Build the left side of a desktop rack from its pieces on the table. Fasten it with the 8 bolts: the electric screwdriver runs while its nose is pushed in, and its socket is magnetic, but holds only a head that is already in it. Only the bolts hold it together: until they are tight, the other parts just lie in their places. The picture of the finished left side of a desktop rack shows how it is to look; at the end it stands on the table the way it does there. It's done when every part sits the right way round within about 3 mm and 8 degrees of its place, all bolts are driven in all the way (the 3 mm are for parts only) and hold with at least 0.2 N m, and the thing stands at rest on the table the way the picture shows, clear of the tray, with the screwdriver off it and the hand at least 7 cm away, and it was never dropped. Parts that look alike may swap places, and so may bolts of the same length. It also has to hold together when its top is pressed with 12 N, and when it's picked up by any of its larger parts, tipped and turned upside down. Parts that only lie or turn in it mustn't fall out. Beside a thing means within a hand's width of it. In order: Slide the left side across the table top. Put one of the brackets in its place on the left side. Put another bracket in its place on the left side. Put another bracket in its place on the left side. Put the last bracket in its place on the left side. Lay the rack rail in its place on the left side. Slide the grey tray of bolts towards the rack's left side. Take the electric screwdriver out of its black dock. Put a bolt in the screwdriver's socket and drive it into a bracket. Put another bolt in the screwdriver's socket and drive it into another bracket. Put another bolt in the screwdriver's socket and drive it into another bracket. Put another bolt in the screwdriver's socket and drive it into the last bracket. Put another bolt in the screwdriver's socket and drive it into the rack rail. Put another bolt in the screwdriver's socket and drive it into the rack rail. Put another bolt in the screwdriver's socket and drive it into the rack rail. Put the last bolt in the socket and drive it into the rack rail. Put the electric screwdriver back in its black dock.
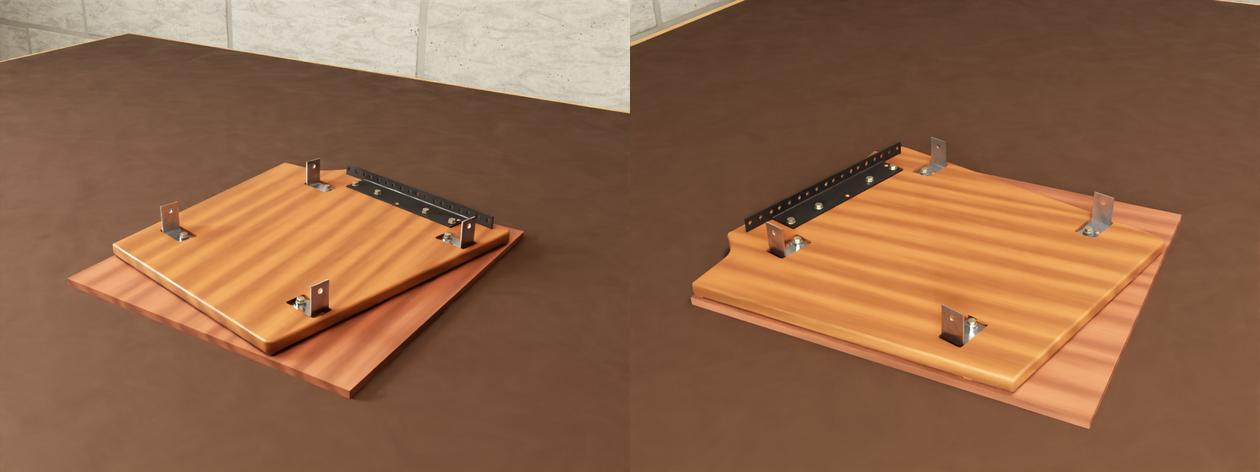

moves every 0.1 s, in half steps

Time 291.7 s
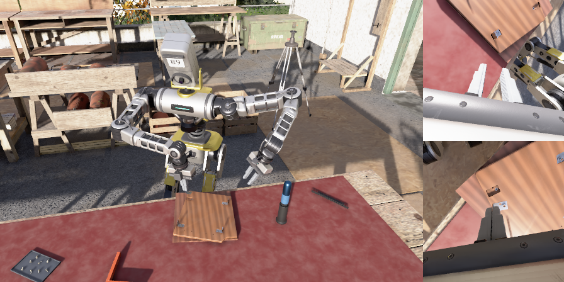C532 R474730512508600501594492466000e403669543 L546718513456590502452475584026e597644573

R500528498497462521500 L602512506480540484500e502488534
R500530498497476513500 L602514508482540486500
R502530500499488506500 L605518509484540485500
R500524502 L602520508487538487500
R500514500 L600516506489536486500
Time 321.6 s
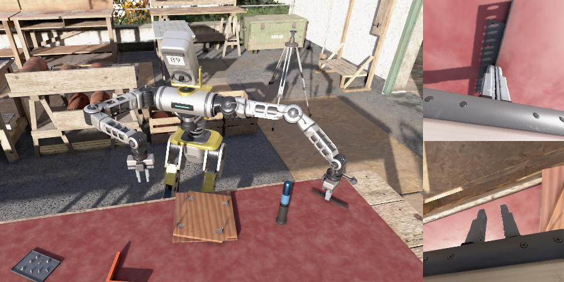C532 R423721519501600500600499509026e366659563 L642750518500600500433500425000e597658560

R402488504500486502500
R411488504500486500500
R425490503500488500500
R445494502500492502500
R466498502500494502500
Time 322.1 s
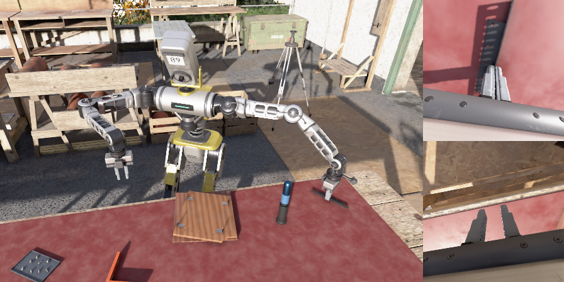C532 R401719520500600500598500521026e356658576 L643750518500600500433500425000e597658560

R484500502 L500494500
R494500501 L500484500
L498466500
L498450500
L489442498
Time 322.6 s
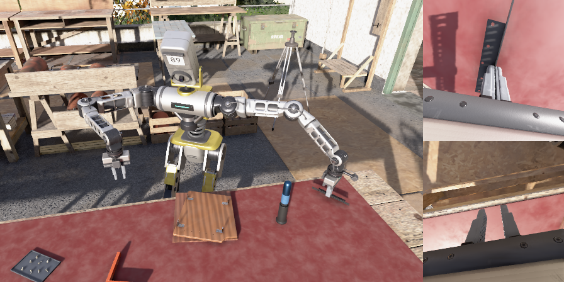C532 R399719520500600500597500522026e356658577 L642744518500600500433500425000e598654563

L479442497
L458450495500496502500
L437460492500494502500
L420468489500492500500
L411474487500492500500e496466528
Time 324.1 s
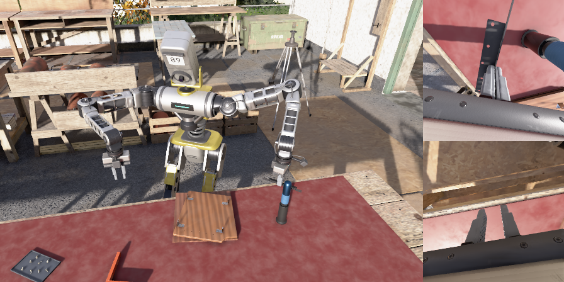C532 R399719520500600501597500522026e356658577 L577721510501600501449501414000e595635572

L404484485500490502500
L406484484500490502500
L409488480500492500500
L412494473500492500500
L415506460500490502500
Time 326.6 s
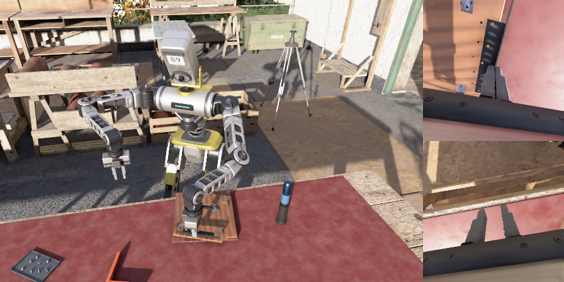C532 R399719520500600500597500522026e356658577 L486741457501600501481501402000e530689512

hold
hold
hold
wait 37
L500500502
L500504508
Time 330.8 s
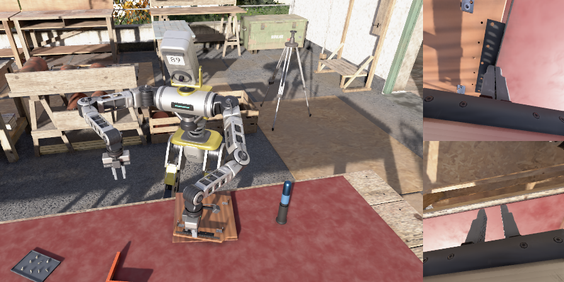C532 R399719520500600501597500522026e356658577 L486742457501600501481501402000e531689513

L502508516498500498500
L502510518
L502510518
L500510510500502498500
L500510502
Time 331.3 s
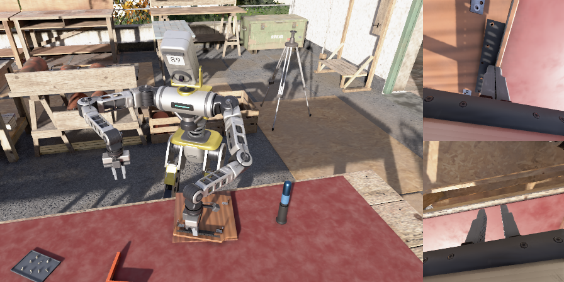C532 R399719520500600500597500522026e356658577 L486745461502600500480500402000e534692514

L500510500500500500500
L500508500
L502506498
hold
hold
L503504497
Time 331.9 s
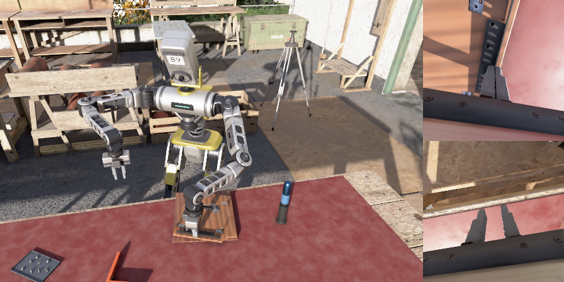C532 R399719520500600500597500522026e356658577 L486746461502600500480500402000e534693514

L504504499
L504504501
L503504503
L500504502
L498504502
L498504500
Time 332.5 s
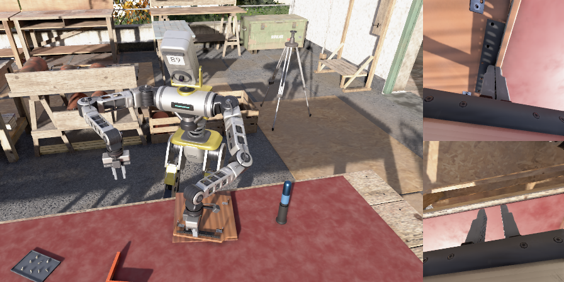C532 R399719520500600500597500522026e356658577 L486746461501600500481500402000e534693515

L498504498
hold
L500506500
L502506500
hold
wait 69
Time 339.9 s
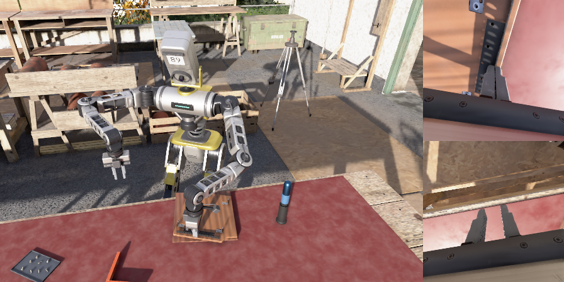C532 R399719520500600500597500522026e356658577 L486746461501600500481500402000e534693515

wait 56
L500504500500500498514
L500504500500500498512
hold
hold
hold
hold
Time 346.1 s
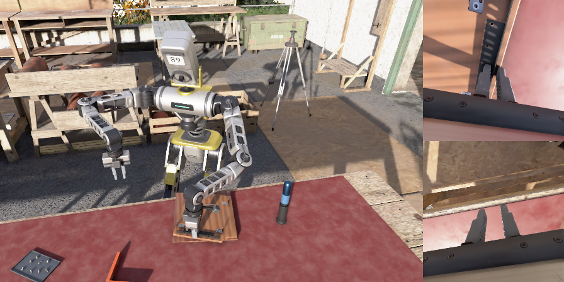C532 R399719520500600500597500522026e356658577 L486746461501600500481500402012e534693515

hold
L500496502
L500488502
L500470500
L500454498
L502448498
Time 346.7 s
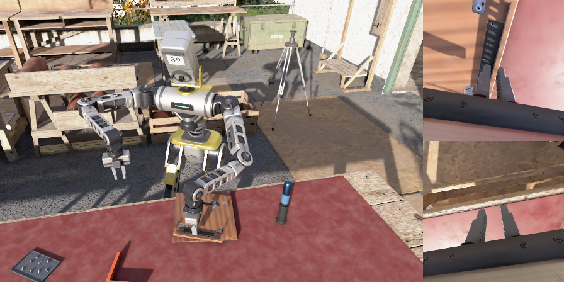C532 R399719520500600501597500522026e356658577 L486740461502600500481500402012e535691514

L500448498
L500458498
L500474500
L500488500
hold
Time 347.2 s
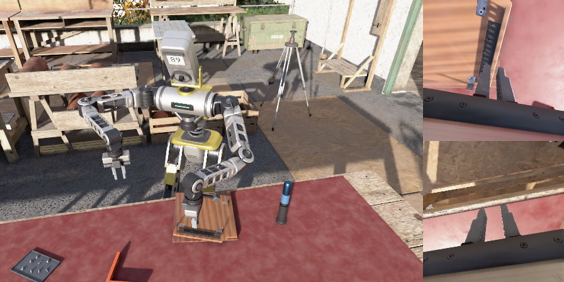C532 R399719520500600500597500522026e356658577 L486731461502600500481500402012e535687512

hold
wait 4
B500500499
R498500502 L496500501 B500500495
R492500508500502500500 L485500499500502500500 B500500486
R483500514500506500500 L471498498500506500500 B500500476
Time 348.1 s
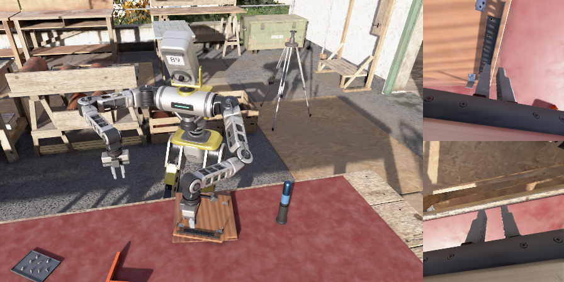C532 R397719522499600501598500520026e355658580 L482731461501600500478500402012e532687511

R476500520500508500500 L461498501500508498500 B500500467
R475500524500508500500 L457500501500508498500 B500500458
R477500526500508500500 L459500501500508500500 B500500450
R481500525500508500500 L460500505500508500500 B500500443
R485500524500506500500 L464498506498506500500 B500500437
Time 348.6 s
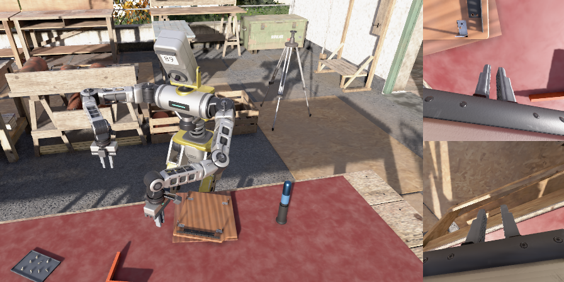C532 R378719543500600500600500496026e349658609 L447731463502600500455501410012e505685504

R486500522500506500500 L467498508498506500500 B500500431
R488500521500506500500 L471500509500506500500 B500500426
R490500519500504500500 L476500510500506500500 B500500423
R493500516500504500500 L481500508 B500500421
R496500511 L487500505500502500500 B500500420
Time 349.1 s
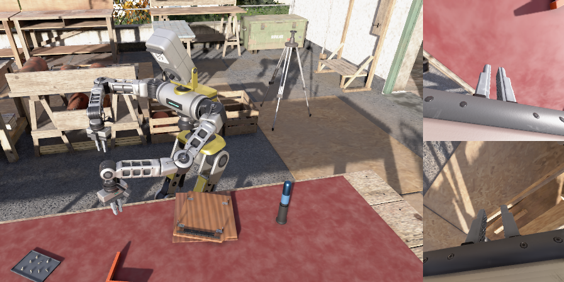C532 R362719579500600500593500464026e354658651 L401731481502600499429500430012e468684503

R497500507500502500500 L491500506 B500500419
B500500420
L500500500 B500500422
R501500496 L505500495 B500500426
R502500489500498500500 L508500490500498502500 B500500430
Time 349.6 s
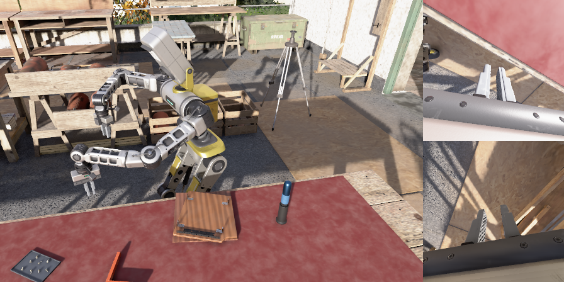C532 R358719615500600500578500437026e372658686 L365731510502600498411501455012e436683511

R501500485500496500500 L513500487 B500500435
R498500482500496500500 L514500482500496500500 B500500442
R498500480500494500500 L516500478500494500500 B500500449
R496500474500494500500 L519500473500494500500 B500500457
R496500472502494500500 L520500471500494500500 B500500465
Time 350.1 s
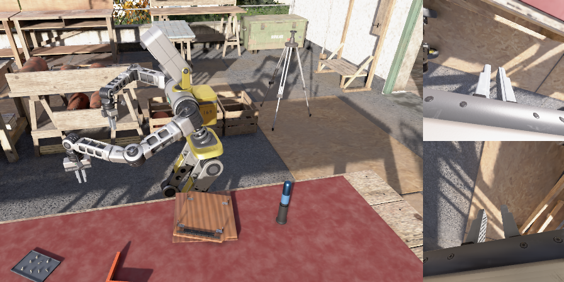C532 R360719635500600500566500425026e388658702 L350731530501600498405500470012e420685516

R495500470502492500500 L522500468500492500500 B500500474
R493500469500492500500e484492473 L521502465500492500500 B500500484
R492500467500492500500 L522500462500492500500 B500500493
R492498467500492500500 L523500464500492500500 B506500499
R496498472500494500500 L519500473500494500500 B518500501
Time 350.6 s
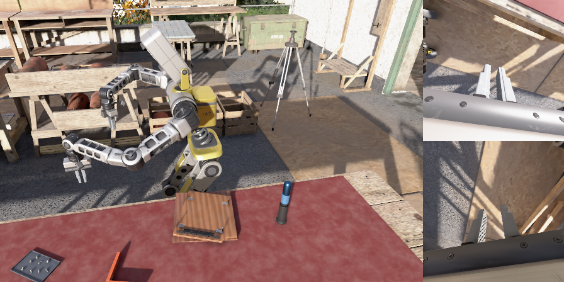C532 R360718632500600501568500426026e387657699 L351730527500600498405500468012e420687511

R494502483500496500500 L511504483502496500500 B532500501
R494504491 L502504491 B545500500
B554500500
B559500500
B561500500
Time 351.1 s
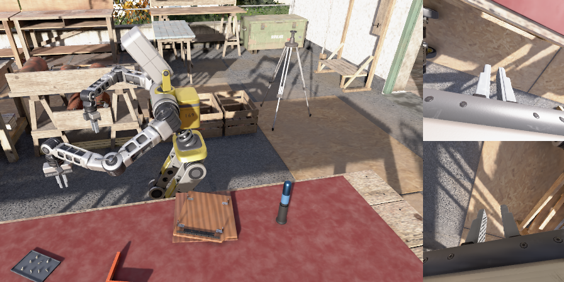C532 R335718624500600501569501428026e362657691 L329731519500600499406500467012e398688503

B560500500
B555500501
L502498498 B547500501
B536500500
L502498502 B524500500
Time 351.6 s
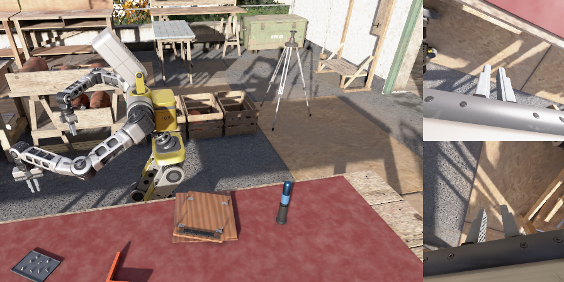C532 R307719618500600501569500428026e334657685 L302731513501600499406500466012e371687497

B510500500
R502498502
L502498500
hold
hold
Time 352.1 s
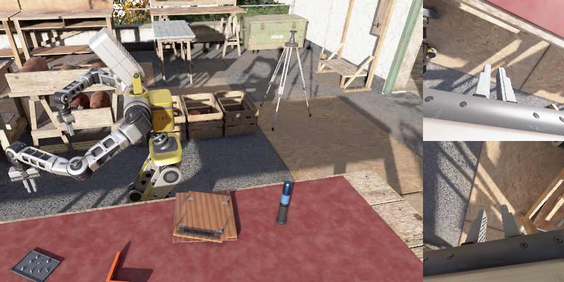C532 R305718618500600501569500428026e332657684 L300731512500600499406500467012e369688497

hold
hold
hold
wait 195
B505500500
B517500500
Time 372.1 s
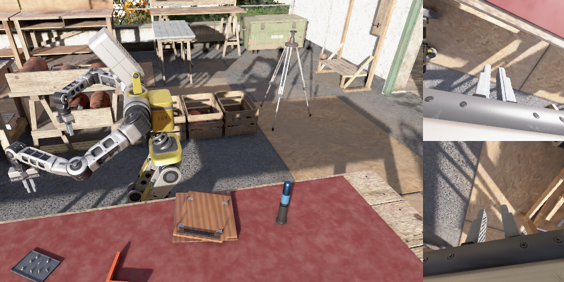C532 R305718617500600501569501428026e331657684 L299731512500600499406500466012e368688496

B533500500
B546500500
B553500500
B554500500
B548500500
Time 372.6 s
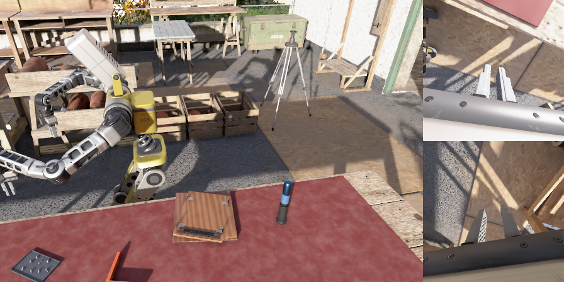C532 R281719612500600501569501428026e308657679 L276731507500600499406500466012e345688491

B537500500
B522500500
B507500501
R502498498 L505498497 B499500504
R500498492500498500500 L508498492500498500500 B498500510
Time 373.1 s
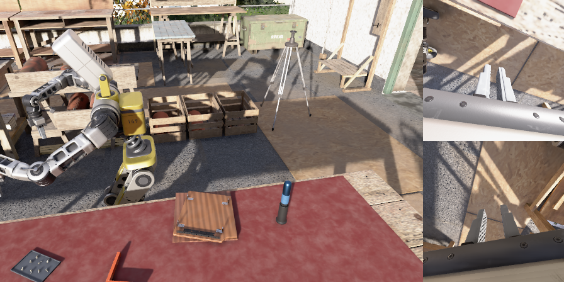C532 R271718609500600501570500428026e297657676 L266731504501600499406500466012e335688488

R498500484500496500500 L511500483500496500500 B500500516
R498502480500496500500 L514502478500494500500 B501500522
R497500478500494500500 L516500480 B501500528
R497498478500494500500 L518500480500496500500 B500500534
R499500480500496500500 L518500480500494500500 B500500539
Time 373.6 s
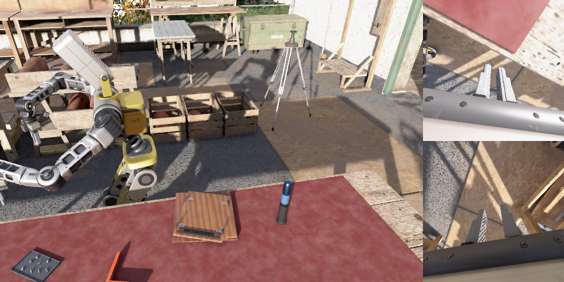C532 R269718593500600501579500438026e288657662 L278731488501600498411500454012e348688480

R499500480500496500500 L518500480500494500500 B500500544
R499500480500494500500 L517500484500496500500 B500500549
R502500481 L519500483500496500500 B500500553
R502498483500496502500 L519500485500496500500 B500500558
R504498483498496502500 L517500486500494500500 B500500563
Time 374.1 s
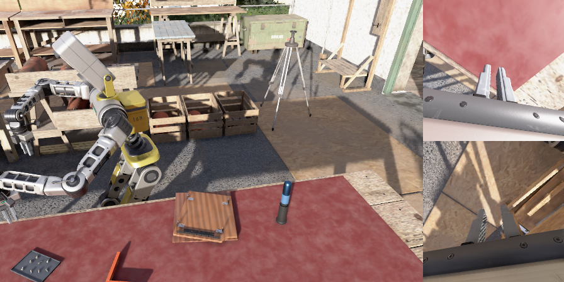C532 R272719565500600501591501458026e275658637 L305731465501600498424500434012e376689472

R504500483498496500500 L518500488 B500500567
R505500485500496500500 L518500490500496500500 B500500570
R505500487500496500500 L517502492 B500500573
R504500489500496500500 L515502495502498500500 B500500576
R506500488 L513500495502496500500 B500500579
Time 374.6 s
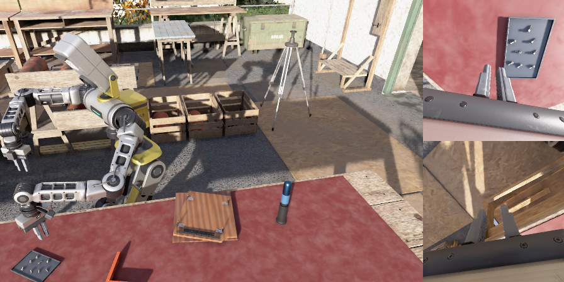C532 R285718532500600500599500488026e268658601 L347731446501600499448500415012e412689473

R506500490500498500500 L512498497 B500500581
R505500493500498500500 L512498497500498500500 B500500582
R503500495500498500500 L510500498 B500500584
R505500495 L508502500500498500500 B500500585
R505500497500498500500 L506500501 B500500585
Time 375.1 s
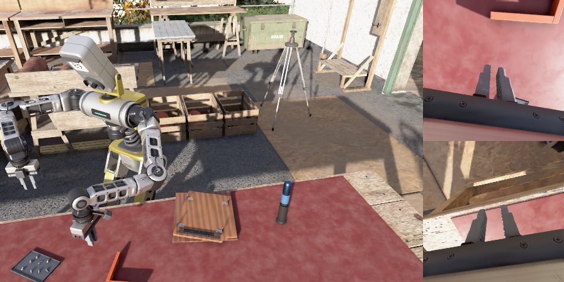C532 R310718501500600501598500521026e271658561 L396731441501600500479500402012e450689487

L504500501 B500500585
R500500500 B500500585
L500500500 B500500585
B500500583
R496500501 L496500499 B500500581
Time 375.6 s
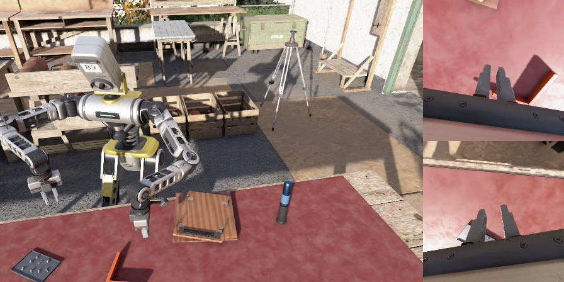C532 R339718482499600501587500549026e287658526 L439731450501600500508500400012e480689512

R494500501498502500500 L493500497 B500500580
R493500504 L493500495500502498500 B500500578
R493500504500502500500 L493500495 B500500575
R490500502 L488500494500502500500 B500500571
R488500501500502500500 L488500492500502500500 B500500567
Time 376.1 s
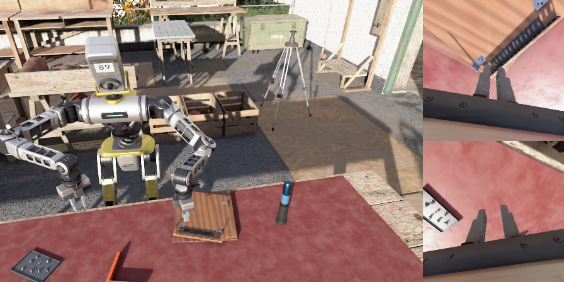C532 R371719472499600500570501571026e308658500 L476731469502600500536500407012e497689540

R488500501500504500500 L488500491500504500500 B500500564
R488500501 L485498489500504500500 B500500560
R486500501500504500500 L487498487500504500500 B500500556
R484500502500504500500 L487500487500504500500 B500500551
R484500500500504500500 L484502485500504500500 B500500546
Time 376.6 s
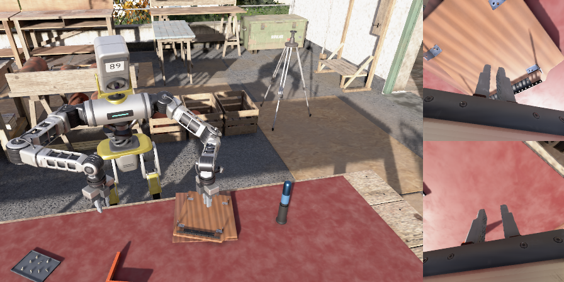C532 R396719472499600500554501584026e326658485 L500731491501600501555500416012e503688561

R481500498500504500500 L484500483500504500500 B500500541
R481500498500504500500 L483500481500504500500 B500500535
R481500498500504500500 L483500481500504500500 B500500530
R479500497500506500500 L485500479500506500500 B500500524
R479500497500506500500 L485500479500506500500 B500500519
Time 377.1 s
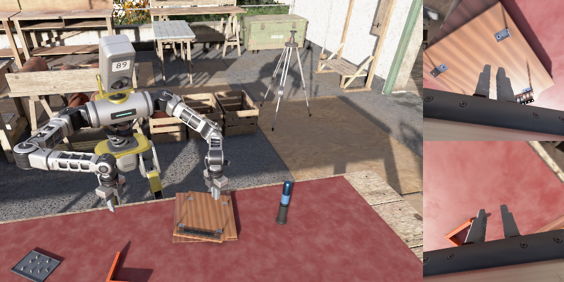C532 R406719473499600500546501589026e335658479 L508731501501600501562500421012e503688571

R479500497500504500500 L483500479500504500500 B500500513
R479500497500506500500 L483500479500504500500 B500500507
R479500497500506500500 L483498477500506500500
R479500497500504500500 L483500479500506500500
R485500497 L489500486
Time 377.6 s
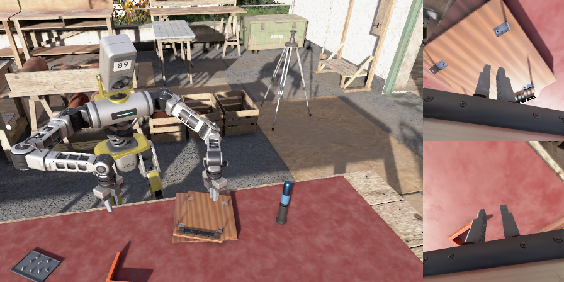C532 R403719472499600500548501588026e332658478 L505731498501600501560500420012e501687568

R494498499500502500500
hold
hold
hold
hold
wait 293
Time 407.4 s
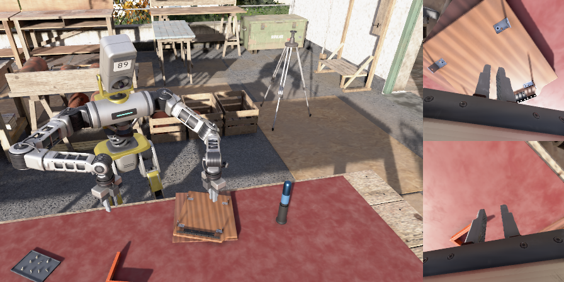C532 R403718472499600500549501587026e331658478 L505731497501600501560500420012e500687568

R498500498500502500540
R493502495500510500540
R483504489500522500540
R471506480500542502540
R458506468501560504529
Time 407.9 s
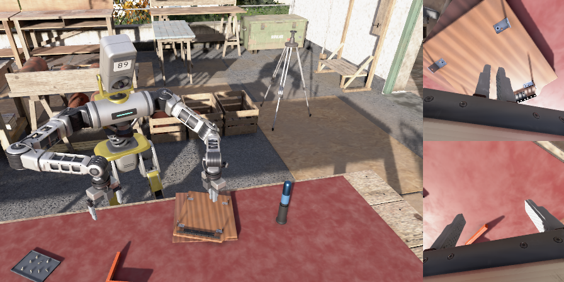C532 R398719469498600500568501573110e328658479 L505731497501600501560500420012e500687568

R446508461501574504500
R439510456499582504500
R436510455497586505500
R438508454497586505500
R437510457497586505500e468498513
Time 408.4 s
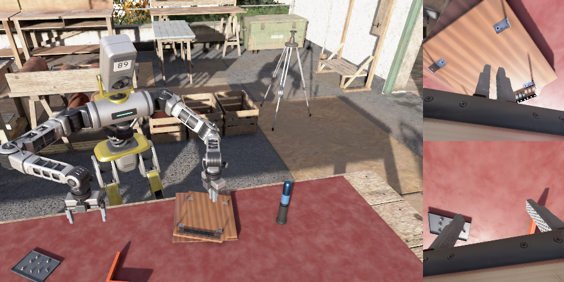C532 R381722457495600501600505504110e318660482 L505731497501600501560500420012e500687568

R436510455497586505500
R436512455497586505500
R438512454497586505500
R438512454495586507500
R439510456494586508500
